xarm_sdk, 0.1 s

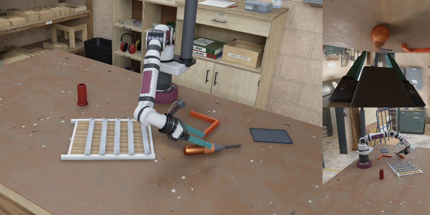R 309 373 58, -63 62 -47, -70 -72 0, 60. Camera 1260 738 690, -77 -44 -46, -52 85 6
arm.set_servo_cartesian([309.1, 373.2, 58.1, -179.8, 62.1, -44.0])
arm.set_gripper_position(636)

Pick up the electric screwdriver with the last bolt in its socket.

arm.set_servo_cartesian([308.6, 373.9, 43.1, -179.9, 62.1, -44.6])
arm.set_gripper_position(530)
